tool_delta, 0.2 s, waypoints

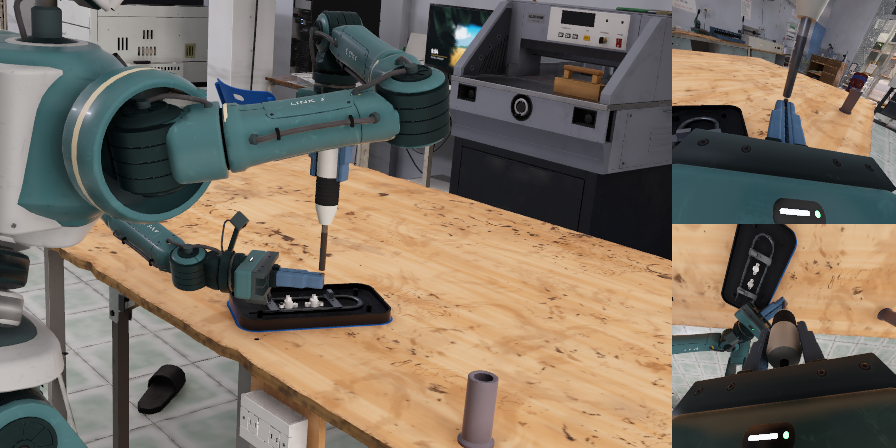R 10 315 1363, 0 100 1, 85 1 -53, 37. L 0 496 1363, 99 -1 -15, -15 0 -99, 2. Base. Camera 592, 2 28 96, 100 -6 0

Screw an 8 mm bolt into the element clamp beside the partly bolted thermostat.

R500500502500500500463 L501500500500500500501 B500500500
